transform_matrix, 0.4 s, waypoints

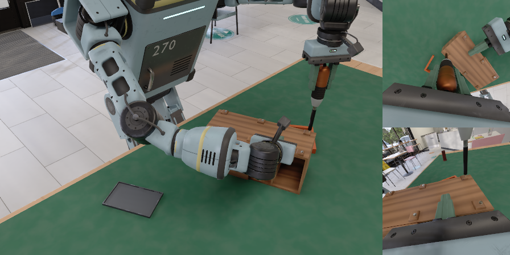R 546 -6 151, -32 88 -35, 94 35 1, 0. L 578 99 301, 0 0 -100, -57 -82 0, 34. Base. Camera 945 -726 752, -59 56 -58, 69 72 -1
right matrix: -0.134 0.937 -0.324 0.546 0.328 0.350 0.877 -0.006 0.935 0.012 -0.354 0.151; gripper: 0.000
left matrix: 0.820 -0.573 0.001 0.578 -0.573 -0.820 -0.001 0.099 0.001 0.001 -1.000 0.301; gripper: 0.034
base: 0.000 0.000 0.000

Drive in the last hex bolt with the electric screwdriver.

right matrix: -0.133 0.937 -0.324 0.546 0.345 0.351 0.871 -0.006 0.929 0.004 -0.369 0.148
left matrix: 0.816 -0.578 0.002 0.577 -0.578 -0.816 -0.001 0.099 0.002 0.000 -1.000 0.294; gripper: 0.023
base: -0.001 0.001 0.000
